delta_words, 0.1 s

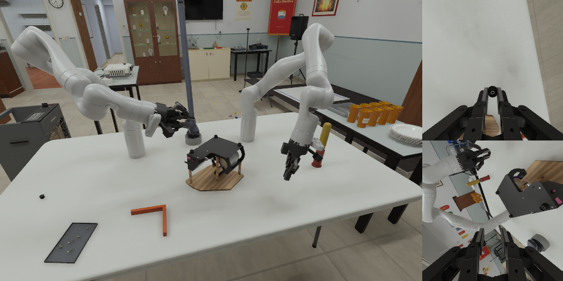R -94 329 741, 78 41 47, -52 84 12, 30. L 301 535 685, -19 98 -10, -21 -14 -97, 15. Camera 1410, -1 49 87, 100 1 0

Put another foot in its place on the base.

R right 49 down 10 near 12 tipaway 9 ccw 2 tipleft 1 L left 29 up 40 away 7 tipnear 4 ccw 2 tipleft 10 close 15
